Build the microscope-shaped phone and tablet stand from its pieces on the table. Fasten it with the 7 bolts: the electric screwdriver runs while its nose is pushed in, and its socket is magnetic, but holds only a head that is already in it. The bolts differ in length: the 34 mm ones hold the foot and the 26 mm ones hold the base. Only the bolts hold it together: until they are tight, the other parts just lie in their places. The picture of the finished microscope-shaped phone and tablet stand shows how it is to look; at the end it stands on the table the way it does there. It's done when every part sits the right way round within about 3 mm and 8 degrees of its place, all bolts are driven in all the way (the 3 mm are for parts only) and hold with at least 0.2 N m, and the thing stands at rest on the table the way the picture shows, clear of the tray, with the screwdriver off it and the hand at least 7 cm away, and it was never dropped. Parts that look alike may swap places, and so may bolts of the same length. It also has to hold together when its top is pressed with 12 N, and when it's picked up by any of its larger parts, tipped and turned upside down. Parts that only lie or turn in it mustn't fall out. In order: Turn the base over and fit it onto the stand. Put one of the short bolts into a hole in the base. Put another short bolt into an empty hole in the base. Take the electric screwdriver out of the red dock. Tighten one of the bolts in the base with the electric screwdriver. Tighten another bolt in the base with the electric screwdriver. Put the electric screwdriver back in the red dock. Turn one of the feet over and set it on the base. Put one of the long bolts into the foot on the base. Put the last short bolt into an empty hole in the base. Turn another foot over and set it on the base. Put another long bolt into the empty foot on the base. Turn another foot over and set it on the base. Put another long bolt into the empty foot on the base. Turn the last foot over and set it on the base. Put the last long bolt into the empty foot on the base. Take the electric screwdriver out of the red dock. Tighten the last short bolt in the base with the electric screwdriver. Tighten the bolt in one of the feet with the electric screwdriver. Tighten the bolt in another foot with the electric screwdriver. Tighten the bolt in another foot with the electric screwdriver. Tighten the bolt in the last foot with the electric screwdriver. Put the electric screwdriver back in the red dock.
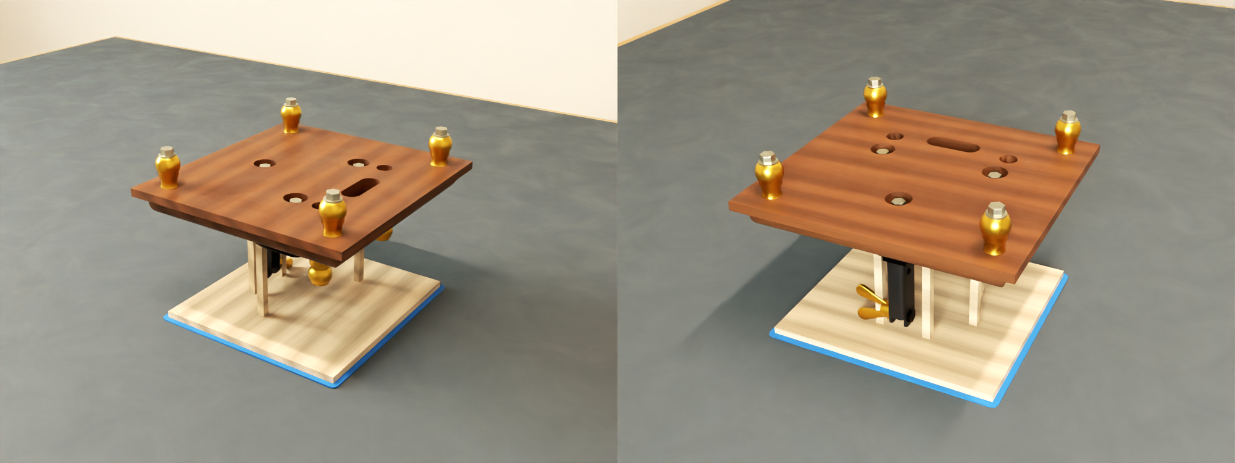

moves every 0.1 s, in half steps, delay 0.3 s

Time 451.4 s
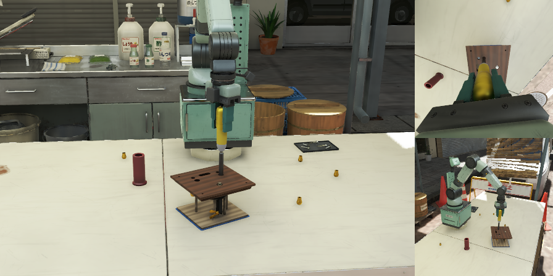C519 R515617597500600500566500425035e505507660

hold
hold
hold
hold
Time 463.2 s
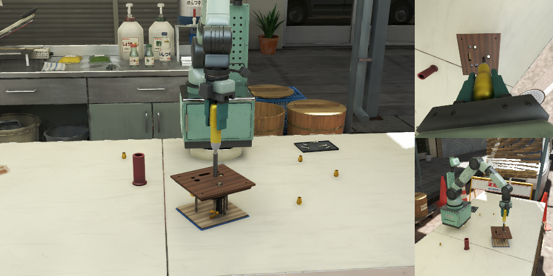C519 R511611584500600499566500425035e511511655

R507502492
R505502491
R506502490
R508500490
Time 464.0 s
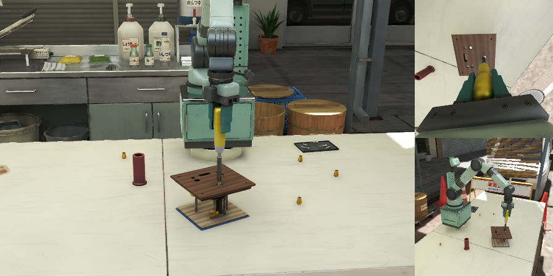C519 R513612581500600499566500425035e512513652

R500504500
R500504500
R500502500
R500502500
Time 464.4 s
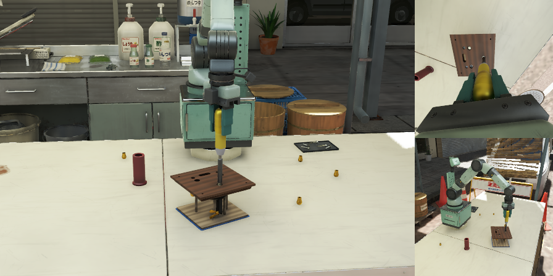C519 R514614580500600500566500425035e513514651

R500502500
R500504500
R500504500
R500504500
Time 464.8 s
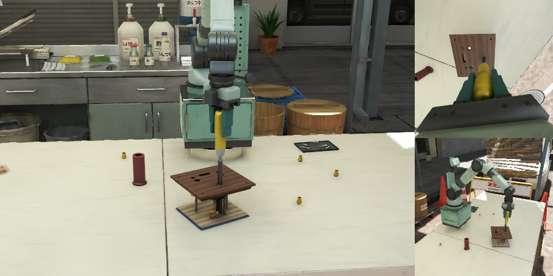C519 R514615580500600500566500425035e513515651

R500498500
hold
hold
hold
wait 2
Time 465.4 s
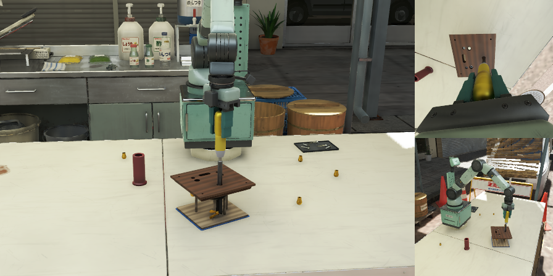C519 R514615580500600500566500425035e513515650

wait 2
R500500500
R500504500
R500510500
R500512500
hold
R500508500
hold
R500510500
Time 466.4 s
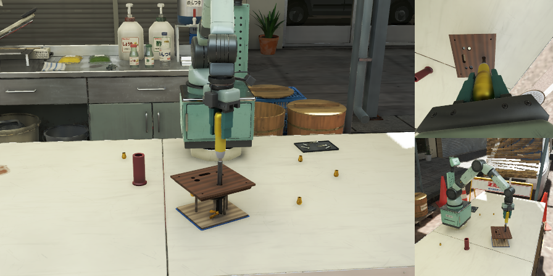C519 R514616580500600500566500425035e513515650

R500510500
R500510500
hold
R500510500
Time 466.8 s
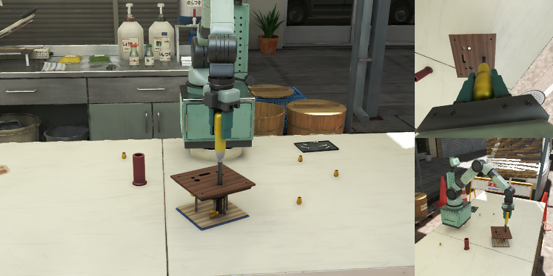C519 R514616580500600500566500425035e513515650

hold
R500510500
R500510500
hold
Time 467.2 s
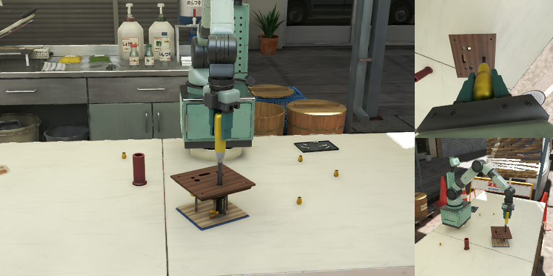C519 R514617580500600500566500425035e513516650

R500510500
hold
R500510500
R500510500
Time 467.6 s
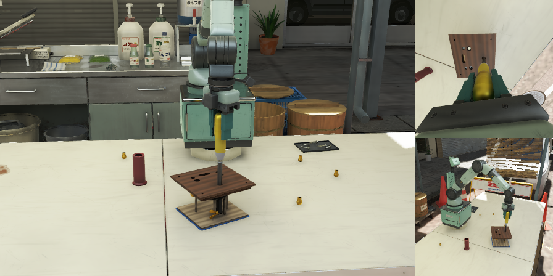C519 R514617580500600500566500425035e513516649

hold
R500510500
hold
R500510500
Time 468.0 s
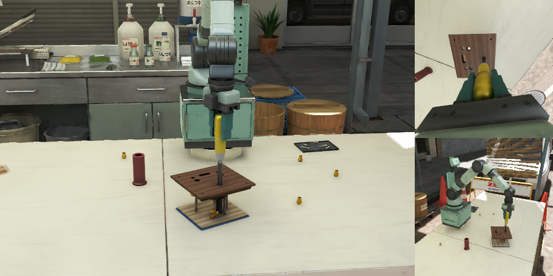C519 R514617580500600500566500425035e513516649

R500510500
hold
R500510500
hold
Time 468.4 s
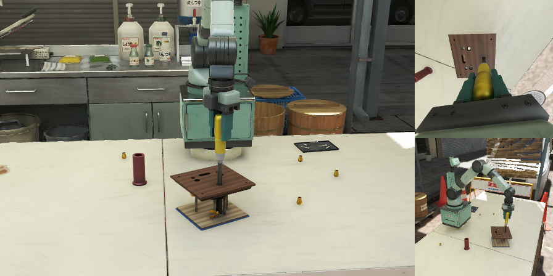C519 R513617580500600500566500425035e513516649

R500510500
hold
R500512500
hold
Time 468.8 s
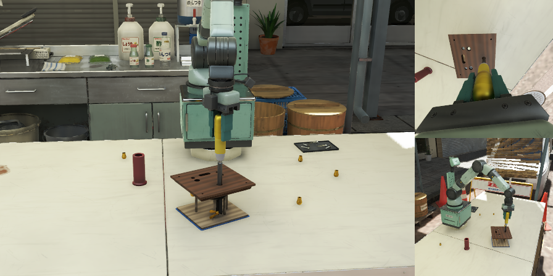C519 R513617580500600500566500425035e513516649

R500510500
hold
hold
hold
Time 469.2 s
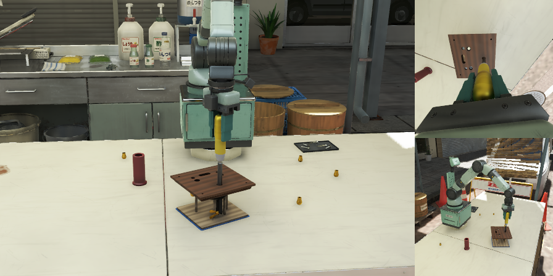C519 R514618580500600500566500425035e513516649

R500510500
hold
hold
hold
